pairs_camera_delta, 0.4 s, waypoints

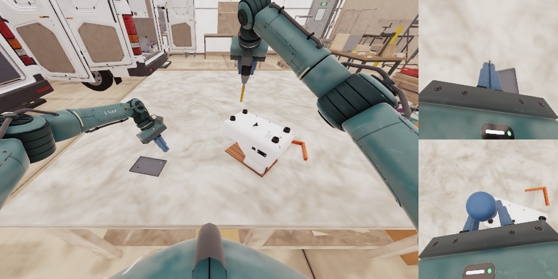R 142 -264 534, 17 22 96, 96 18 -21, 36. L -198 42 630, 44 78 44, -55 62 -55, 2. Base. Head 0 40. Camera 535, 0 -77 -64

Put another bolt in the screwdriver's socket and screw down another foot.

R: position x=-61 y=+32 z=-65 rotation rx=-0.2 ry=-12.0 rz=-10.3 grip=-10 | L: position x=+105 y=-18 z=-19 rotation rx=-10.0 ry=+5.9 rz=-22.2 grip=-2 | base forward=+0 left=+0 turn_left=+0.0
